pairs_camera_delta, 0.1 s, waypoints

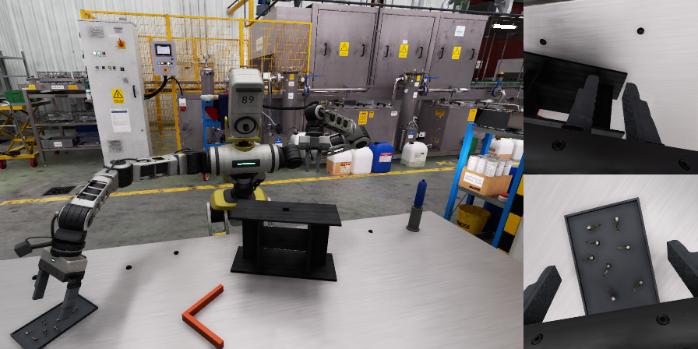R -500 307 657, -23 97 -7, -87 -18 46, 110. L 190 -20 1033, -5 100 0, 99 5 -11, 26. Base. Camera 570, 1 -94 -34

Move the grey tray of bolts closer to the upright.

R: position x=+1 y=+8 z=+2 rotation rx=-0.1 ry=-0.9 rz=-0.5 | L: position x=+0 y=+0 z=+0 | base forward=+0 left=+0 turn_left=+0.0
